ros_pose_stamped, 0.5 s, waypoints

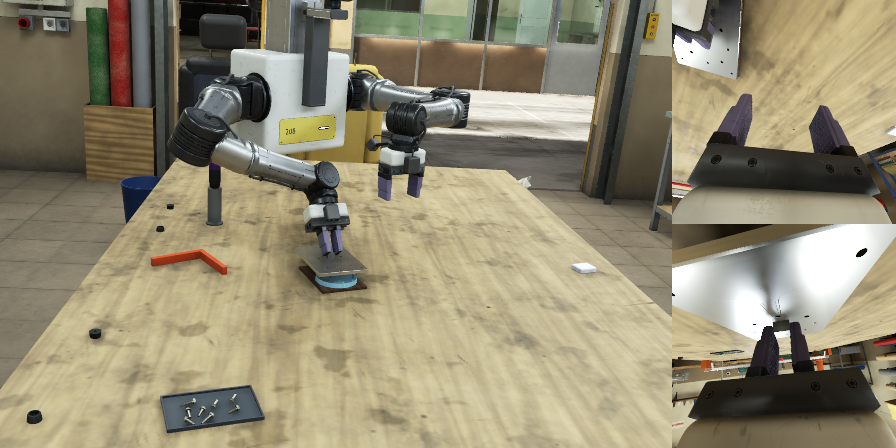R 462 -235 68, 55 -20 -81, 35 94 0, 18. L 532 -95 202, 0 0 -100, 21 98 0, 72. Base. Camera 1595 -1308 633, -69 66 -31, 68 74 6
right_pose: {position: {x: 0.4624, y: -0.2345, z: 0.0684}, orientation: {x: 0.169, y: 0.936, z: -0.054, w: 0.305}}
right_gripper: {position: 0.0176}
left_pose: {position: {x: 0.5319, y: -0.0954, z: 0.2019}, orientation: {x: -0.106, y: -0.994, z: 0.002, w: 0.001}}
left_gripper: {position: 0.0720}
base: {forward: 0.0000, left: 0.0000, turn_left: 0.000}

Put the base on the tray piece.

right_pose: {position: {x: 0.4796, y: -0.2413, z: 0.0622}, orientation: {x: 0.169, y: 0.935, z: -0.054, w: 0.306}}
right_gripper: {position: 0.0000}
left_pose: {position: {x: 0.5327, y: -0.0958, z: 0.2019}, orientation: {x: -0.106, y: -0.994, z: 0.002, w: 0.000}}
base: {forward: -0.0001, left: -0.0001, turn_left: 0.000}
